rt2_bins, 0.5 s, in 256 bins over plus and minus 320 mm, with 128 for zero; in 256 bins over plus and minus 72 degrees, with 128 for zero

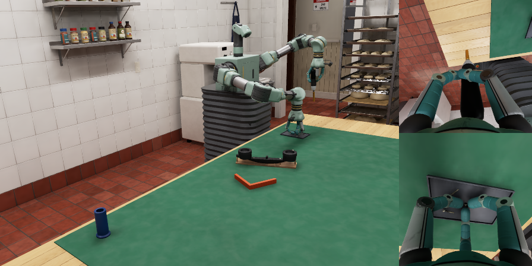R 469 -68 7, 0 0 -100, -93 38 0, 11, tips 0 -14 132, 11 7 132, -11 7 132. L 441 299 267, 0 -1 -100, 33 -94 1, 29, tips 0 -9 137, -5 -17 143, -41 3 143. Base. Camera 1312 -1971 671, -61 73 -30, 78 63 -5

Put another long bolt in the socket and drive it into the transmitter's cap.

0 127 135 135 128 128 128 234 128 128 128 128 128 128 128 128 128 128 128 128 128 128 128 228 128 128 128 128 128 128 128 128 128 128 128 128
